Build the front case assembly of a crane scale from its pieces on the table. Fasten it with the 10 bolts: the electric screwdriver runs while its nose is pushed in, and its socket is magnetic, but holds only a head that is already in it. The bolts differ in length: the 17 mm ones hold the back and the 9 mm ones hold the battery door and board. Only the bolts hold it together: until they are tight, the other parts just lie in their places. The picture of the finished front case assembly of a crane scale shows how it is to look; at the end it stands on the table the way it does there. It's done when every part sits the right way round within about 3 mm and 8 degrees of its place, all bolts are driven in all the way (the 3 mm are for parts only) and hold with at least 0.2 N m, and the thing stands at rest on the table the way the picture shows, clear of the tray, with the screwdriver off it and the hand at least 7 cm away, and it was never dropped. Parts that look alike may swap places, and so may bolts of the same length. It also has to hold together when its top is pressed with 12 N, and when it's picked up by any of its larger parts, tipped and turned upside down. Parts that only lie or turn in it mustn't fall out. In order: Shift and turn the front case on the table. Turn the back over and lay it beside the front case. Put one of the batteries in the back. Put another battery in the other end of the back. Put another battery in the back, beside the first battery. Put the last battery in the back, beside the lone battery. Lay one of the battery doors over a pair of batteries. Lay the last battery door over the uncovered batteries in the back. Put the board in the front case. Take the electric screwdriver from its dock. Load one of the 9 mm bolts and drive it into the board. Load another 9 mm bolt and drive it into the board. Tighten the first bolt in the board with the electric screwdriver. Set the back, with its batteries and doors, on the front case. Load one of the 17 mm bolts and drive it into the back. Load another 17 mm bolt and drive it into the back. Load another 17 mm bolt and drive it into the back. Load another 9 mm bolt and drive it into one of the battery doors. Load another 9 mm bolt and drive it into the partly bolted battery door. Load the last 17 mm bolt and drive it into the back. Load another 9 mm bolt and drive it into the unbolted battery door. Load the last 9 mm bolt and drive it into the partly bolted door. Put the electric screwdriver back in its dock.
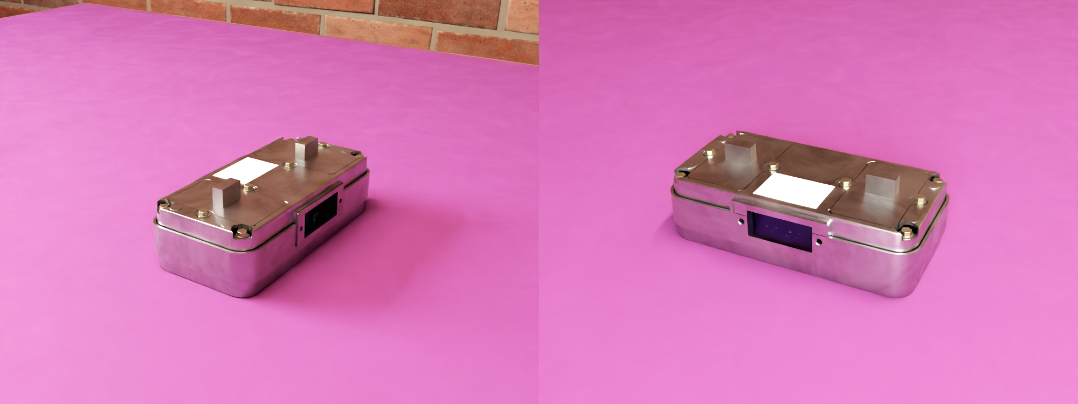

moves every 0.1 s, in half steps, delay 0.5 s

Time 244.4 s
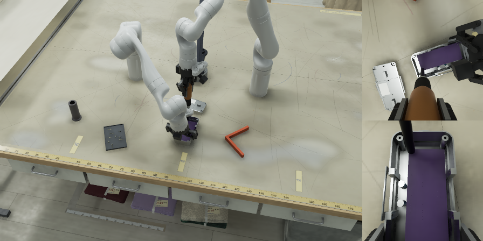C546 R498826536512593535595500467079e441714558 L503780562500600500439500421036e559662601

L500452502
R498510502 L500454500
R500502500500500500514 L500468500
R500500500 L500484500
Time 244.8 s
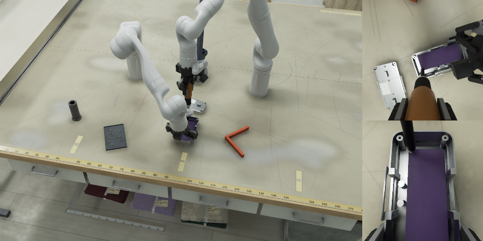C546 R498826536512593535595500467079e441714558 L503777562500600500439500420036e560662602

L500492498
R500498500
L500498500
R499492496
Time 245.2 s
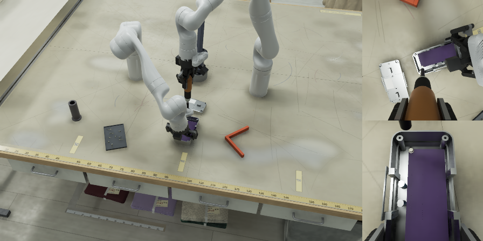C546 R498826536512593535595500467079e441714558 L503768562500600500439500421036e563660603

R496484491
R494468483
R491456477
R473456481499512504500
